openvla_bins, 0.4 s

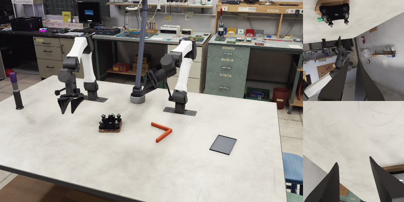R -446 57 1516, 11 99 -5, 52 -1 86, 62. L -40 -38 1450, -90 44 4, -1 7 -100, 18. Camera 777, -1 -91 -41

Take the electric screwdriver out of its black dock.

64 122 137 97 203 150 211 128 128 128 128 128 128 60
